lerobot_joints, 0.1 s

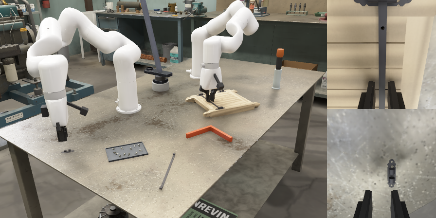R joints 22 -56 -95 129 -65 66 -85, 139 -762 73, 0 0 -100, 77 -64 0, 22. L joints 170 -58 -105 111 -64 66 -119, 383 -79 57, 1 0 -100, -51 -86 0, 15. Camera 1088 -1303 596, -58 71 -39, 78 62 -3
{"right_j1.pos": 22.1, "right_j2.pos": -56.3, "right_j3.pos": -94.6, "right_j4.pos": 129.0, "right_j5.pos": -64.8, "right_j6.pos": 66.2, "right_j7.pos": -85.5, "right_grip.pos": 25, "left_j1.pos": 169.9, "left_j2.pos": -58.1, "left_j3.pos": -105.5, "left_j4.pos": 111.4, "left_j5.pos": -63.9, "left_j6.pos": 66.3, "left_j7.pos": -119.4, "left_grip.pos": 17}

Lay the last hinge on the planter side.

{"right_j1.pos": 22.1, "right_j2.pos": -56.3, "right_j3.pos": -94.6, "right_j4.pos": 129.0, "right_j5.pos": -64.7, "right_j6.pos": 66.2, "right_j7.pos": -85.5, "right_grip.pos": 25, "left_j1.pos": 169.3, "left_j2.pos": -57.6, "left_j3.pos": -104.6, "left_j4.pos": 111.6, "left_j5.pos": -63.2, "left_j6.pos": 66.8, "left_j7.pos": -119.6, "left_grip.pos": 17}
